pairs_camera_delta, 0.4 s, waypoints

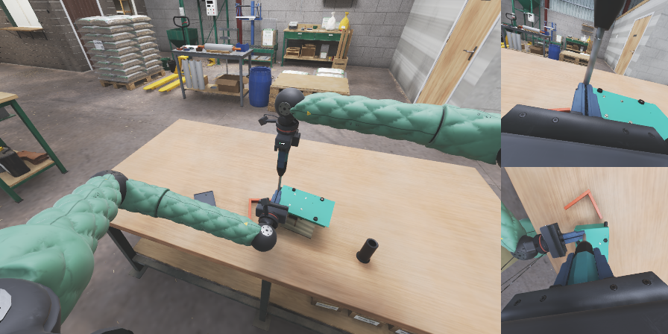R 113 -22 733, -1 78 63, 33 -60 73, 34. L 109 106 826, 33 -57 75, 94 21 -26, 2. Base. Camera 766, 0 -78 -63

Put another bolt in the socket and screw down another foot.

R: position x=+1 y=+2 z=+2 rotation rx=-0.1 ry=+0.1 rz=-0.1 grip=-34 | L: position x=+0 y=+1 z=+2 rotation rx=+0.4 ry=+0.0 rz=+0.0 grip=+3 | base forward=+0 left=+0 turn_left=+0.0
